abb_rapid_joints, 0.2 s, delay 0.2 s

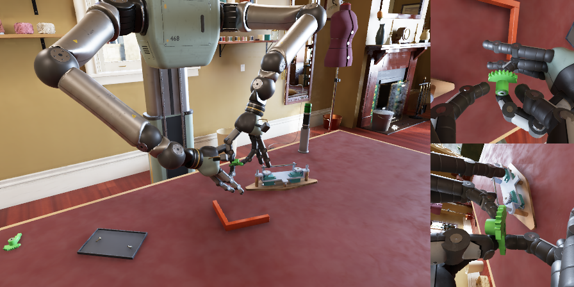R joints 60 45 -108 90 -4 31 -164, 464 -28 876, 0 93 -38, 49 -33 -81, 3, tips 0 -12 129, 23 87 141, 0 9 128, -23 78 145. L joints 88 24 -118 103 -35 -4 -119, 477 -27 905, 5 -45 -89, -25 -87 42, 30, tips 0 25 145, 23 -103 129, 0 -23 146, -23 -102 129. Torso joints 828. Base. Camera 1122 -517 1256, -79 50 -35, 54 84 -2
T_ROB_R: MoveAbsJ [59.5,45.1,-108.1,90.0,-4.1,31.5,-164.2], vmax, fine, tool0;
T_ROB_R: g_MoveTo 3.3;
T_ROB_R: Set_thumb [0.0,-12.1,128.8];
T_ROB_R: Set_index [23.0,86.8,141.5];
T_ROB_R: Set_middle [0.0,9.0,128.2];
T_ROB_R: Set_ring [-23.0,77.6,145.0];
T_ROB_L: MoveAbsJ [88.3,24.4,-118.3,103.4,-35.2,-4.2,-119.3], vmax, fine, tool0;
T_ROB_L: g_MoveTo 30.4;
T_ROB_L: Set_thumb [0.0,25.1,145.0];
T_ROB_L: Set_index [23.0,-103.1,128.8];
T_ROB_L: Set_middle [0.0,-23.1,146.5];
T_ROB_L: Set_ring [-23.0,-102.5,129.2];
Set_torso [827.6];
Set_base [0.0,0.0,0.0];

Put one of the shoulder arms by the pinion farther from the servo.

T_ROB_R: g_MoveTo 0.0;
T_ROB_R: Set_thumb [0.0,-5.3,125.0];
T_ROB_R: Set_index [23.0,88.5,140.1];
T_ROB_R: Set_middle [0.0,-3.2,120.4];
T_ROB_R: Set_ring [-23.0,78.1,144.7];
T_ROB_L: g_MoveTo 18.4;
T_ROB_L: Set_thumb [0.0,19.0,144.5];
T_ROB_L: Set_index [23.0,-103.0,128.8];
T_ROB_L: Set_middle [0.0,-16.3,146.0];
T_ROB_L: Set_ring [-23.0,-102.0,129.7];
Set_base [0.1,0.0,0.0];
